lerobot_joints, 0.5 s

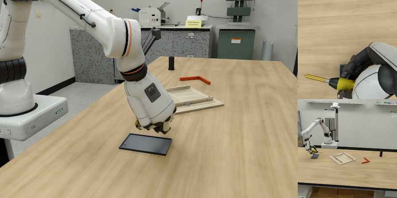R joints 21 33 82 5 77 -20, 657 -69 855, -36 62 -70, 78 -21 -59, 24, tips 21 44 176, 34 91 178, 9 89 178, -14 61 80, -31 59 73. Torso joints 380. Base. Camera 858 -742 1167, -28 90 -34, 96 29 -1
{"j1.pos": 20.8, "j2.pos": 32.6, "j3.pos": 82.4, "j4.pos": 5.4, "j5.pos": 76.8, "j6.pos": -20.3, "grip.pos": 18, "thumb_x.pos": 21.1, "thumb_y.pos": 44.4, "thumb_z.pos": 176.1, "index_x.pos": 33.8, "index_y.pos": 90.8, "index_z.pos": 178.0, "middle_x.pos": 8.6, "middle_y.pos": 89.5, "middle_z.pos": 178.1, "ring_x.pos": -14.2, "ring_y.pos": 61.4, "ring_z.pos": 79.7, "little_x.pos": -31.2, "little_y.pos": 58.9, "little_z.pos": 72.6, "t1.pos": 380.0, "forward.pos": 0.0, "left.pos": 0.0, "turn_left.pos": 0.0}

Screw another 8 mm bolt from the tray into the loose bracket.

{"j1.pos": 19.7, "j2.pos": 32.5, "j3.pos": 84.2, "j4.pos": 9.0, "j5.pos": 78.7, "j6.pos": -1.8, "grip.pos": 7, "thumb_x.pos": 25.1, "thumb_y.pos": 77.5, "thumb_z.pos": 163.7, "index_x.pos": 31.3, "index_y.pos": 73.7, "index_z.pos": 172.3, "middle_x.pos": 7.9, "middle_y.pos": 72.3, "middle_z.pos": 170.5, "ring_x.pos": -14.3, "ring_y.pos": 61.7, "ring_z.pos": 79.2, "little_x.pos": -30.6, "little_y.pos": 58.9, "little_z.pos": 72.8, "t1.pos": 380.1, "forward.pos": -0.1, "left.pos": 0.0, "turn_left.pos": 0.0}
